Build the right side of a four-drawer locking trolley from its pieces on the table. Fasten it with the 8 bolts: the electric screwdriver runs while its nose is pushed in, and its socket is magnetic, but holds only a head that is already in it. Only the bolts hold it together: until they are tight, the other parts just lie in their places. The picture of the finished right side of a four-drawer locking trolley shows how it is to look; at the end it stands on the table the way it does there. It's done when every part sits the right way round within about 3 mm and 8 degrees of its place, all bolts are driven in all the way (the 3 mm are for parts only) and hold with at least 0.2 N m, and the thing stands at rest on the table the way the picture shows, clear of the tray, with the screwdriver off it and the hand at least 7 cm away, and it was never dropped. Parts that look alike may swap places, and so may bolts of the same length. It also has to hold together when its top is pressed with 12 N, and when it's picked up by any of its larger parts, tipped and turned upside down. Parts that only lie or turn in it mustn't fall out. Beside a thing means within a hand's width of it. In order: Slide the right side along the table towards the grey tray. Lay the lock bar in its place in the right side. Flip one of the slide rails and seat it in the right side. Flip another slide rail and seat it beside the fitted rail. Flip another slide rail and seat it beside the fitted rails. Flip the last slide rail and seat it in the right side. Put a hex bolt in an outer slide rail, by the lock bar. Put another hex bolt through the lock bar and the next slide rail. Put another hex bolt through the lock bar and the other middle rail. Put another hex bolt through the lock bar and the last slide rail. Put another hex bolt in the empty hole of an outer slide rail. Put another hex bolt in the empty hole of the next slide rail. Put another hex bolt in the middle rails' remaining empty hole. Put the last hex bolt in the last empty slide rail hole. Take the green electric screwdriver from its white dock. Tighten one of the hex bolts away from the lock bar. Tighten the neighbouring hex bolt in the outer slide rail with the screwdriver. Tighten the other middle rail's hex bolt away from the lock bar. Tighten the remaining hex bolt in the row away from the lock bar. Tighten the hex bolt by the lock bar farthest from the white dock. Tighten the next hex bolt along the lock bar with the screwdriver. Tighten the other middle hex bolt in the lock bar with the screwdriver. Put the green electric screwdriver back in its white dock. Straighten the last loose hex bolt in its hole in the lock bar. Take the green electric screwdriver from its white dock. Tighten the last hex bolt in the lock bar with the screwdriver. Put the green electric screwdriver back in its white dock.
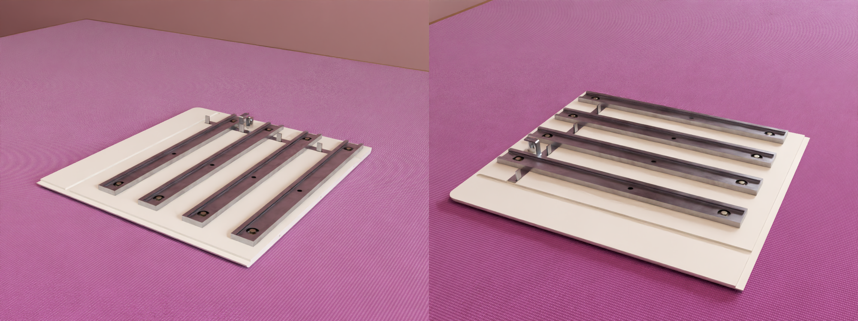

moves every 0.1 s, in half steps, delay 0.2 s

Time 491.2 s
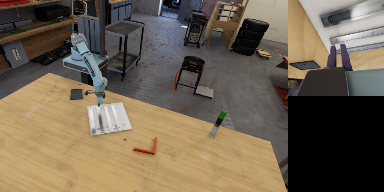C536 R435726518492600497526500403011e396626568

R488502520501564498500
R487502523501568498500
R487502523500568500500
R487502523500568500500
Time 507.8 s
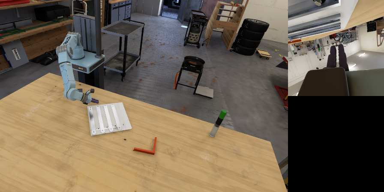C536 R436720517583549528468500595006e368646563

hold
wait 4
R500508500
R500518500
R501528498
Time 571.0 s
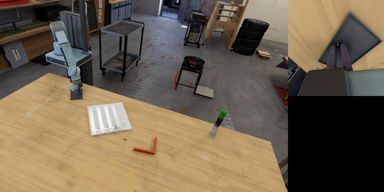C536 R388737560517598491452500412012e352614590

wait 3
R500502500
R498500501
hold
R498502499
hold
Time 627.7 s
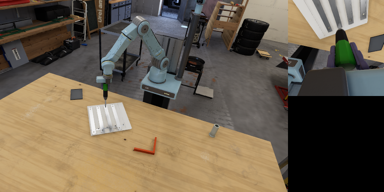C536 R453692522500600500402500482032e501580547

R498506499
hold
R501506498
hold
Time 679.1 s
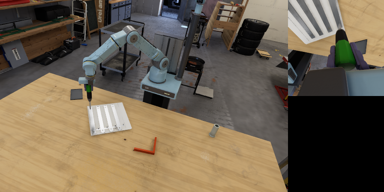C536 R425691513500600499402500482032e486595543

R500506500
R499506502
hold
hold
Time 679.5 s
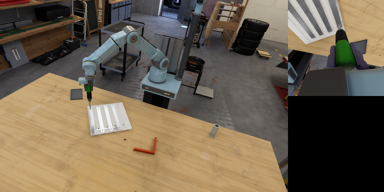C536 R425691513500600500402500482032e486595543

hold
hold
hold
hold
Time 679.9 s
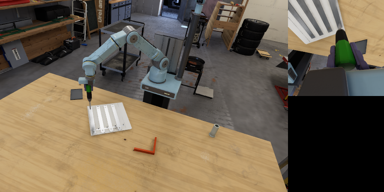C536 R425692513500600499402500482032e486595543

hold
R499508502
hold
R499508502
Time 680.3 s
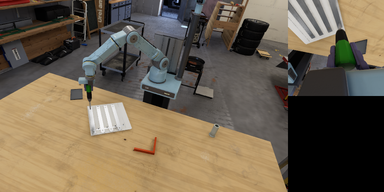C536 R425692513500600499402500482032e486595543

hold
hold
hold
hold
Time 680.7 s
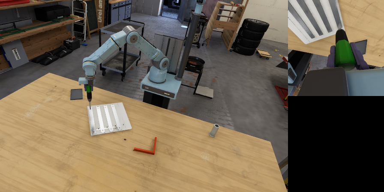C536 R425692513500600499402500481032e486595543

hold
hold
hold
hold
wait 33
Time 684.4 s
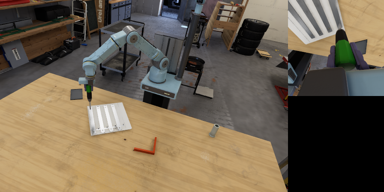C536 R425692513500600499402500482032e486595543

hold
hold
hold
hold
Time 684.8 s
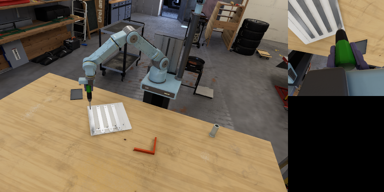C536 R425692513500600499402500482032e486595543

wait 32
R499500502
R499484502
R502474494
R507466483
R516470459
R523484438
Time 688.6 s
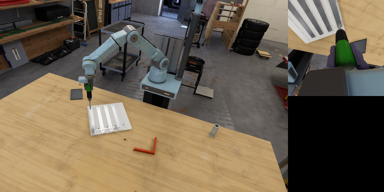C536 R425688512500600500402500482032e488593543

R526496422
R527498416e519524453
R525498418
R525500416498500499500
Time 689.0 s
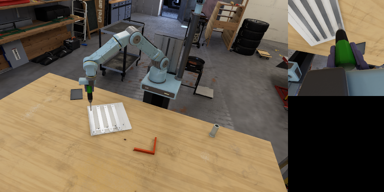C536 R430686498500600500402500482032e492596535

R525500418
R527502418
R529502417
R527502416
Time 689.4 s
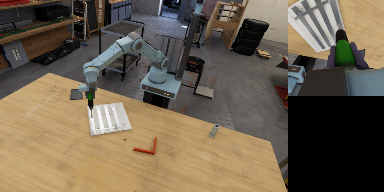C536 R435686482500600500402500482032e494601528

R525498424
R522498436
R515502452
R510512472
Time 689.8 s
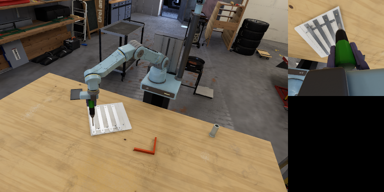C536 R442687462500600500402500482032e497613518

R505512489
R501504498
hold
hold
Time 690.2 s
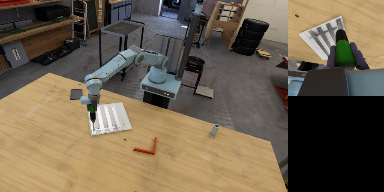C536 R444689457500600500402500482032e497616515

hold
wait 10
R507496491503500505500
R514496479510500509500
R521500469515500513500
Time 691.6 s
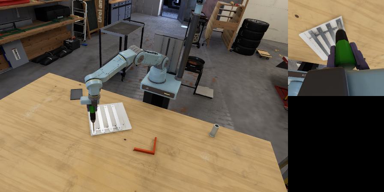C536 R444689457500600500402500482032e498617515

R524506465519500516500
R526506466520500516500
R525508470519500516500
R517510478513500512500
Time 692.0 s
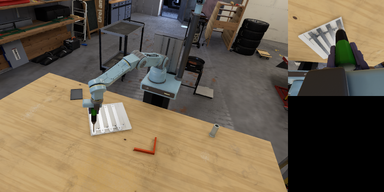C536 R448690450490599512402492481032e504627507

R510508488507500506500
R503506497503500503500
R500502500
R499504502
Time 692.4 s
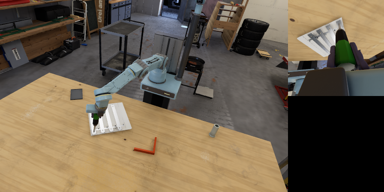C536 R452692446483596520403487481032e506635503

R499506502
hold
R499506502
hold
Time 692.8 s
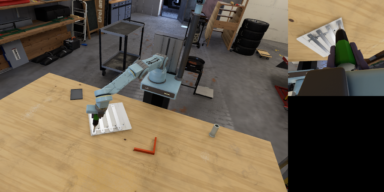C536 R452692446482596521403486481032e506635503

hold
hold
hold
R497502503499500498500
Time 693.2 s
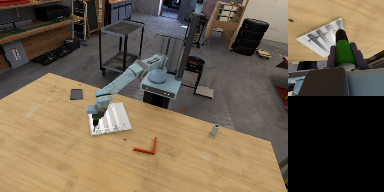C536 R452693446482596521403486481032e506634503

R496498505
R493496510495500495500
R487494515492500492500
R484494520488500490500
R483494522488500490500
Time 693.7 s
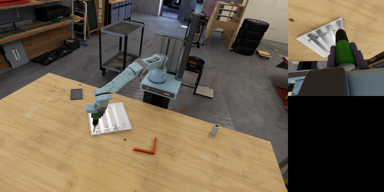C536 R450692448485597517403488481032e505630505

R483494522488500490500
R481492524486500490500
R481492524484500489500
R481492522486500490500
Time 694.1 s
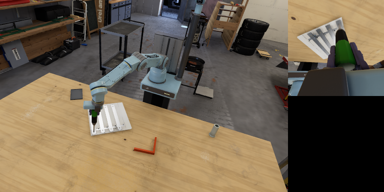C536 R447691452493599508402495482032e500621511

R484494519490500491500
R487494515491500493500
R496496505496500499500
R506498493503500503500
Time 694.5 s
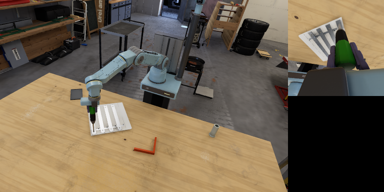C536 R443690457501600498402501482032e496617516

R507498491505500505500
hold
R499496502500500500500
hold
